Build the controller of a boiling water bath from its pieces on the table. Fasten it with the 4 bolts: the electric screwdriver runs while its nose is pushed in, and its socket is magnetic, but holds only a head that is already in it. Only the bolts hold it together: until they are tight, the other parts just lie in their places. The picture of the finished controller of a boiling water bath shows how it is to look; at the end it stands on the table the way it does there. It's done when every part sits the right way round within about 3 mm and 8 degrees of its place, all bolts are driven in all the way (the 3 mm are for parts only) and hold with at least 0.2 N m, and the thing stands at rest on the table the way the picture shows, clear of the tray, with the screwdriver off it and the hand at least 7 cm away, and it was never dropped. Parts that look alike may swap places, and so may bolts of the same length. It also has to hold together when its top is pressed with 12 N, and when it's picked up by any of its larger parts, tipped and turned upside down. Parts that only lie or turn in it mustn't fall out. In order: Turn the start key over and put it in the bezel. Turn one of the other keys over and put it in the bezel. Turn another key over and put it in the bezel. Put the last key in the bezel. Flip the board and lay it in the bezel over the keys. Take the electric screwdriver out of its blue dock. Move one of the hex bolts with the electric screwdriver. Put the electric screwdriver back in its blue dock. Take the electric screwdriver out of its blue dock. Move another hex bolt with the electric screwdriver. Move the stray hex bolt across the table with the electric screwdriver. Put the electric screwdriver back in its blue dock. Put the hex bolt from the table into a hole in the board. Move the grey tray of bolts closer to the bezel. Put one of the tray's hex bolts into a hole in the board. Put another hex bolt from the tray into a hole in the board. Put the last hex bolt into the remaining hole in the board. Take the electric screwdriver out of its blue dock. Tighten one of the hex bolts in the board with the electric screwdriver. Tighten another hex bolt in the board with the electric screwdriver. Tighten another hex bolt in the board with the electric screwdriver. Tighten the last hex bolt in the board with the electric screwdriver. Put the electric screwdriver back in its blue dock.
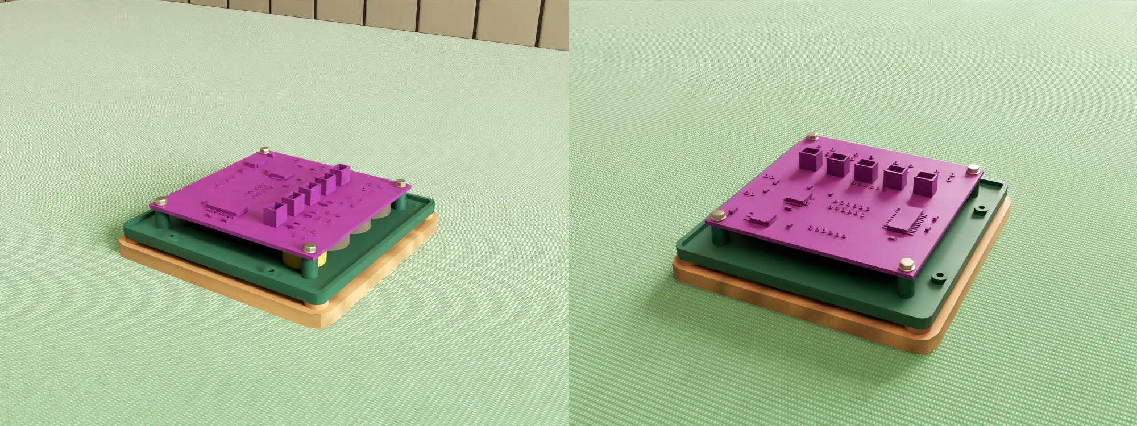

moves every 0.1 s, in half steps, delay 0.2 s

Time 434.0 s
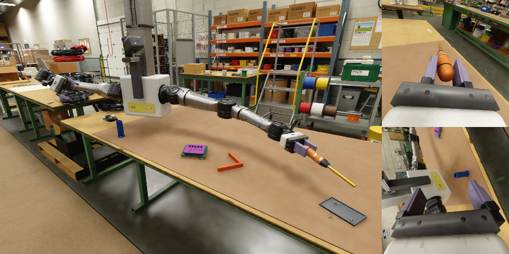C520 R328548558586551491449581471092e271547640 L614589431532509406405501467034e551573540

R500440500e490436499 L498438502e481442490
R500446500e488442499 L498442502e481450490
R500454500e486450500 L498450502e481458490
R500462500e486458498 L498462502e481468490
R500474500e486470498 L498472502e481478490
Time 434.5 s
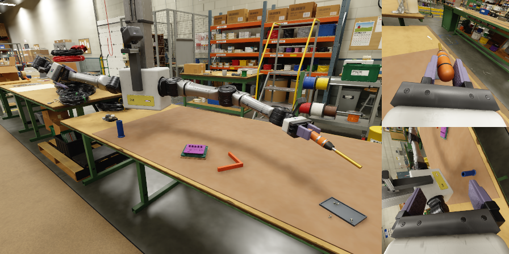C520 R328532558586551491449581471092e272531640 L614572431532509406405501467034e551557540

R500486500e486480498 L498482502e481488492
R500494500e488490499 Le483498492
Le485502494
Re494500499 Le489502495
hold
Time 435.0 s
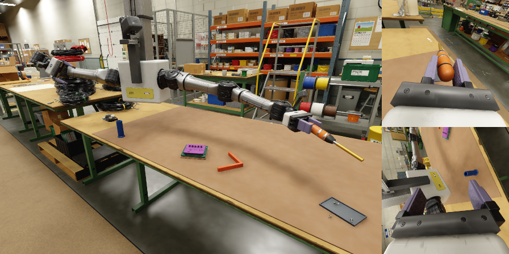C520 R328529558586550491449581471092e270526640 L613569431533509406405501467034e549553539

hold
hold
hold
hold
B495502494
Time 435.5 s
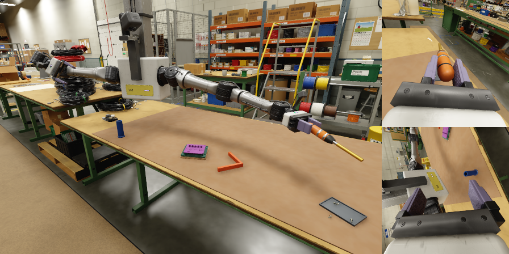C520 R328529559586551491449581471092e270527640 L613569431533509406406501467034e549553539

B483507479
B468512462
B458514451
B457513451
B465509461
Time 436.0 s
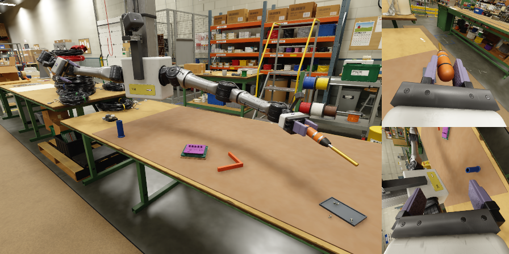C520 R331529582584550480446581477092e281527664 L599569422522509403402501478034e548553537

B481504478
hold
hold
hold
hold
